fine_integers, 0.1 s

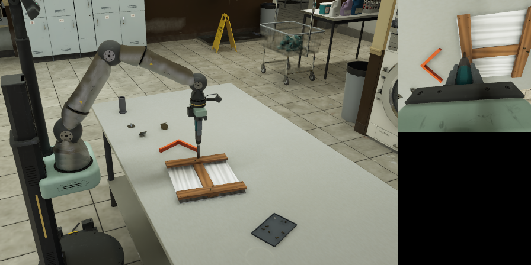R 562 -167 166, 1 0 -100, -16 -99 -1, 27. Base. Camera -35 -1540 919, 36 82 -45, 92 -40 0
56183,-16750,16650,-31264,2517,-218,2697,0,0,0

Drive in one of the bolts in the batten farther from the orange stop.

55999,-16737,16049,-31259,2544,-97,107,-1,-1,-1
